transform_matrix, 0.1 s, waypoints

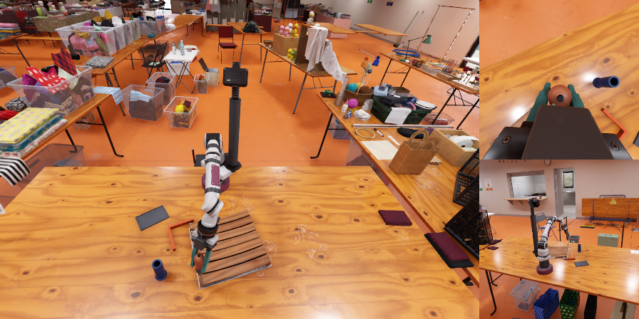R 455 394 188, 41 10 -91, 26 -97 1, 34. Camera 667 728 979, -61 -50 -62, -66 75 5
matrix: 0.873 0.261 0.411 0.455 0.242 -0.965 0.100 0.394 0.423 0.012 -0.906 0.188; gripper: 0.034

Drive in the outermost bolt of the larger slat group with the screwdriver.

matrix: 0.877 0.260 0.404 0.455 0.239 -0.966 0.104 0.394 0.417 0.005 -0.909 0.190; gripper: 0.000
